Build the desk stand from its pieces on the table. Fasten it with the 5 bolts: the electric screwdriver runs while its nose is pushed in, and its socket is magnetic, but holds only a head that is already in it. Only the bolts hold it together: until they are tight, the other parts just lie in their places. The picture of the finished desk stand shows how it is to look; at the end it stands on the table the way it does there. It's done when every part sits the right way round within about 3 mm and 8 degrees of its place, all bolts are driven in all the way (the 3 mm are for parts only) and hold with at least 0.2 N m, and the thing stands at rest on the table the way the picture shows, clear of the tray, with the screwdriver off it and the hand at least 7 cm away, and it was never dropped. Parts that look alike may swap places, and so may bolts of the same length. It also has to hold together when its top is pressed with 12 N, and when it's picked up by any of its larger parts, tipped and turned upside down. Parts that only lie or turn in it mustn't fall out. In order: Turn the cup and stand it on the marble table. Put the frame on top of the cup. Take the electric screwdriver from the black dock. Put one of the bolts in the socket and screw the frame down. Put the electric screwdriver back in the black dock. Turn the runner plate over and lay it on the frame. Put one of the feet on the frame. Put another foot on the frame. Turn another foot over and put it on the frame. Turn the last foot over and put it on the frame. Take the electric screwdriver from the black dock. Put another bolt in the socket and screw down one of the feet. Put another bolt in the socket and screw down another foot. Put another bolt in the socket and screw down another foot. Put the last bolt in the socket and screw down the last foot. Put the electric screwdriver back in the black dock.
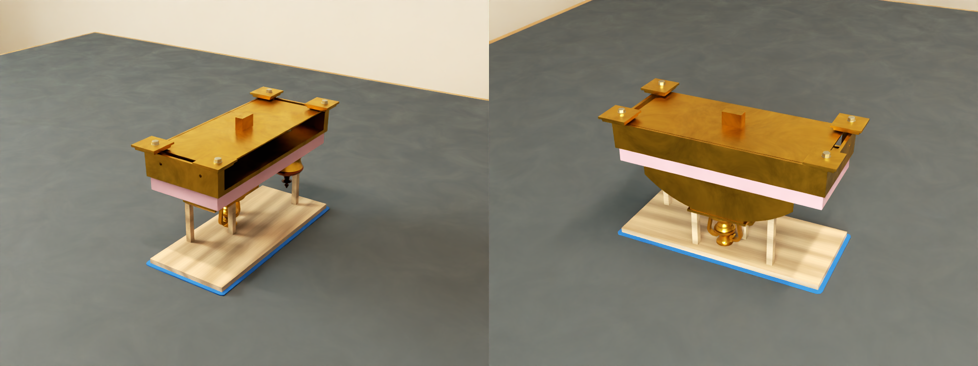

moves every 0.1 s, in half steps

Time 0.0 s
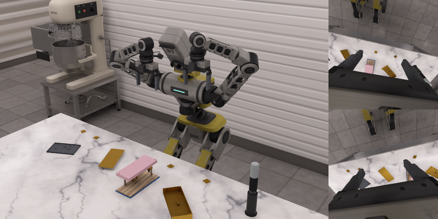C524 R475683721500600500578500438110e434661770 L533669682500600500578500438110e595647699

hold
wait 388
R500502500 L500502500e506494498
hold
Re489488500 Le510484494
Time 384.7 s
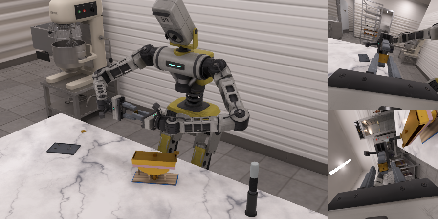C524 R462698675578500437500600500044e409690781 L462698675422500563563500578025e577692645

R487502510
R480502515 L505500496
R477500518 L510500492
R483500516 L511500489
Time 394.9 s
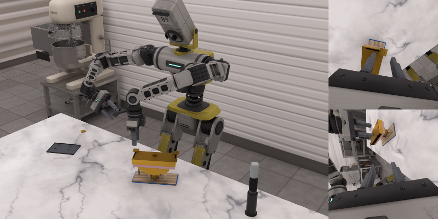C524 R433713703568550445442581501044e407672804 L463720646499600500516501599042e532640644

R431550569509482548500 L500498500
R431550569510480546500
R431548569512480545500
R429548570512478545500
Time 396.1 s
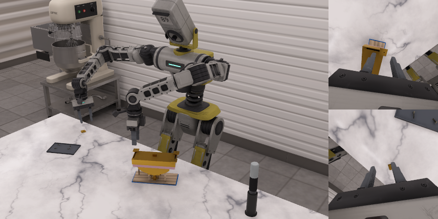C524 R387743749509599493406506466044e411666815 L463720646499600499516501599042e532640645

R461534537514484518500
R481530518
R493524505503498503500
R498514501
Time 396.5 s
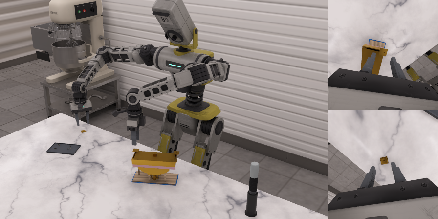C524 R382750754501600500409501459044e410668814 L463720646499600499516501599042e532640645

R499506498
R500502500
hold
hold
R500500500
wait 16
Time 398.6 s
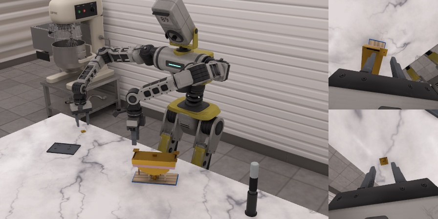C524 R382751754500600500409501459044e410668814 L463720646499600499516501599042e532640645

R500508500
R499518498
R499528498
R501534497
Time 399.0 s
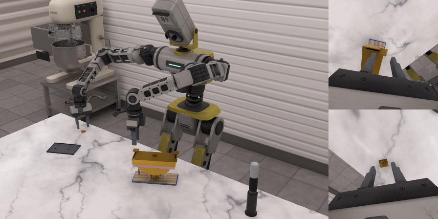C524 R381755754501600500409501459044e410669813 L463720646499600499516501599042e532640645

R501532497e496506489
R499524498
R499514498
R500510500
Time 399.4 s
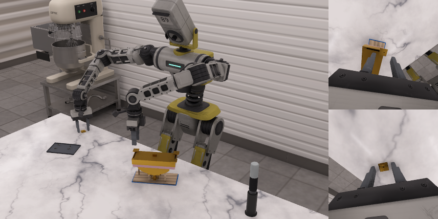C524 R382760753501600500409501459044e409671810 L463720646499600499516501599042e532640645

R500506500
hold
R500502500
R500502500500500500460
R500502500500500500460
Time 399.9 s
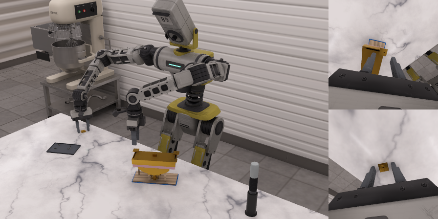C524 R381760753500600500409500459038e409671810 L463720646499600499516501599042e532640645

R500502500500500500462
hold
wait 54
R500498500 L500500500502498499505
R500486500 L501498504504494505500
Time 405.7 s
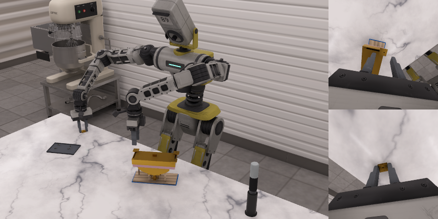C524 R381760753500600500409500459025e409671810 L463720646499600500515500599044e532640645

R500470500 L502494510512490513500
R508452493497498497500 L504488516520482522497
R520444481492496490500 L506486519528474527500
R541446462484492481500 L509482522536470531500
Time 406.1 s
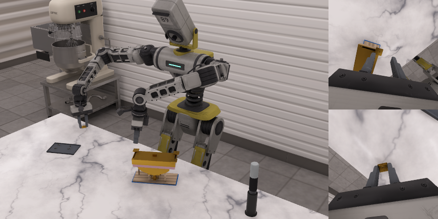C524 R383751751503600497409502458025e410668813 L464718650484598512503488599044e542642640

R559450444478490472500 L510480524541468533500
R571452430473488470500 L509478527543468532500
R576452426471488471500 L509478527546470529500
R574452427470488469500 L510476524550472527500
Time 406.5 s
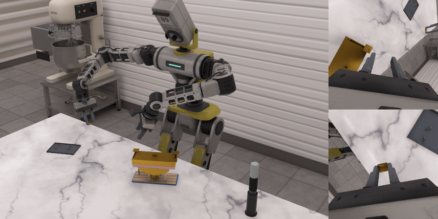C524 R398740738524595480415511449025e410667813 L466713655457583535487456589044e560649636

R570452429468488470500 L511476522552474527500
R570454429468488470500 L511476522553476524500
R573454430468490470500 L512474523555480523500
R575452429467490472500e493508483 L512472523556482523500
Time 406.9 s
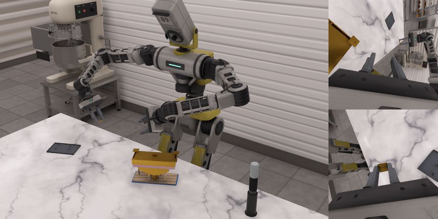C524 R414730722547580462423517439025e409669810 L468707660436555553484423562044e574662636

R575448429465492473500 L513472523556484523500
R572448428465492473500 L515472522558488520500
R571450430465492473500 L515472522558492520500e528550517
R569450431465492473500 L509474522552496518500
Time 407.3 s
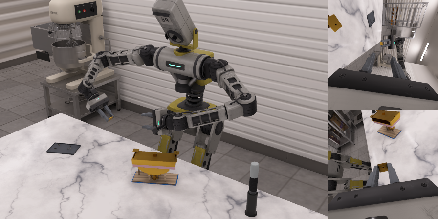C524 R430719706564557448430515430025e407673805 L471701665424519562493403522044e583674640

R568450432465494473500 L501478523545498514500
R568448432464496474500 L487488522527500509500
R568448432464496474500 L480496521510500504500
R568450434464496474500 L484498515503500501500
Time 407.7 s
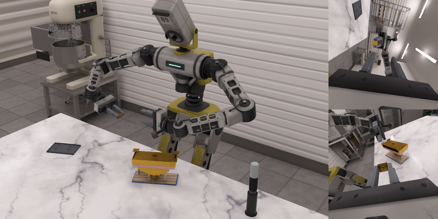C524 R445708692575528440436508424025e407682796 L470698670423500563500400501044e582680641

R567452436464498476500e510552451 L492500507
R563458442470500480500 L495500504
R555468448477500486500
R541484462486500491500
